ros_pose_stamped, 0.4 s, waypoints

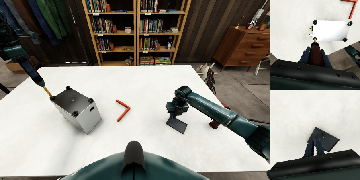R 475 -241 49, 0 0 -100, 6 -100 0, 9. L 506 452 361, 0 1 -100, -68 -73 -1, 34. Base. Camera 112 0 622, 73 -1 -69, -1 -100 0
right_pose: {position: {x: 0.4754, y: -0.2407, z: 0.0493}, orientation: {x: -1.000, y: -0.030, z: 0.001, w: 0.002}}
right_gripper: {position: 0.0095}
left_pose: {position: {x: 0.5065, y: 0.4519, z: 0.3614}, orientation: {x: -0.931, y: 0.365, z: 0.001, w: 0.004}}
left_gripper: {position: 0.0336}
base: {forward: 0.0000, left: 0.0000, turn_left: 0.000}

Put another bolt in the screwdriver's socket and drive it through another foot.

right_pose: {position: {x: 0.4753, y: -0.2408, z: 0.0494}, orientation: {x: -1.000, y: -0.030, z: 0.001, w: 0.002}}
right_gripper: {position: 0.0097}
left_pose: {position: {x: 0.5037, y: 0.4523, z: 0.3621}, orientation: {x: -0.931, y: 0.365, z: -0.001, w: 0.005}}
left_gripper: {position: 0.0000}
base: {forward: 0.0000, left: 0.0001, turn_left: 0.000}
